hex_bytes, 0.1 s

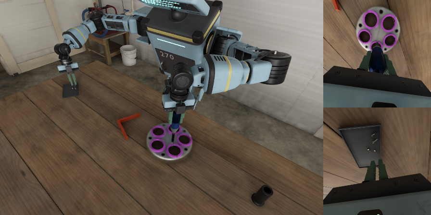R -538 660 949, 15 94 -30, 88 1 48, 10. L 77 513 499, 0 100 0, 98 0 19, 33. Base. Camera 713, 3 67 75, 100 -4 0

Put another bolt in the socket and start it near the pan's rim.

82380384C803806810E93800800800800800800FFF800800800
